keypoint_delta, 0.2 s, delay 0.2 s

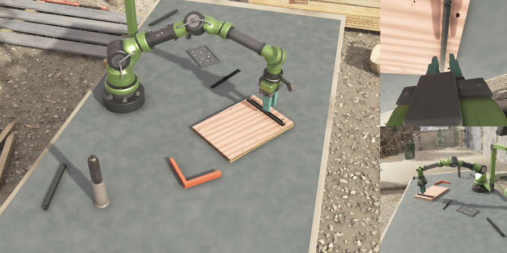R 276 1141 1409, -1 100 1, 61 0 79, 28. Camera 1203, -1 66 75, 100 2 0

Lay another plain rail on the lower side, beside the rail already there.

R471485566517501471466501527
